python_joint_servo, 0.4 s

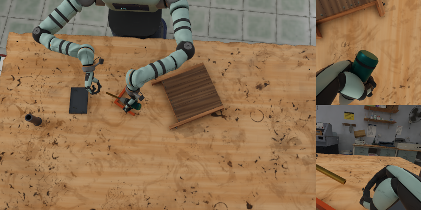R joints 74 66 -44 124 55 -85 140, 632 -137 108, 43 54 -73, 87 -47 16, 0, tips 15 33 90, 16 43 91, 5 37 58. L joints 110 39 -62 73 -131 93 -11, 729 11 147, 72 -54 -43, 28 -34 90, 0, tips 12 -41 100, 19 -40 102, 4 -30 97. Torso joints 82. Base. Camera 1035 175 1466, -25 -1 -97, -5 100 1
right.servo_j([1.290, 1.146, -0.760, 2.169, 0.953, -1.491, 2.436])
right.gripper.move(0.000)
right.move_thumb(0.015, 0.033, 0.090)
right.move_index(0.016, 0.043, 0.091)
right.move_middle(0.005, 0.037, 0.058)
left.servo_j([1.915, 0.686, -1.082, 1.272, -2.290, 1.619, -0.185])
left.gripper.move(0.000)
left.move_thumb(0.012, -0.041, 0.100)
left.move_index(0.019, -0.040, 0.102)
left.move_middle(0.004, -0.030, 0.097)
torso.move(0.082)
base.move(0.000, 0.000, 0.000)

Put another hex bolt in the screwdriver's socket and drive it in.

right.servo_j([1.295, 1.044, -0.800, 2.196, 0.791, -1.646, 2.537])
right.move_thumb(0.015, 0.034, 0.089)
right.move_index(0.016, 0.042, 0.091)
left.servo_j([1.916, 0.685, -1.082, 1.270, -2.288, 1.622, -0.187])
left.move_thumb(0.018, -0.052, 0.096)
left.move_index(0.015, -0.026, 0.095)
left.move_middle(0.004, -0.027, 0.095)
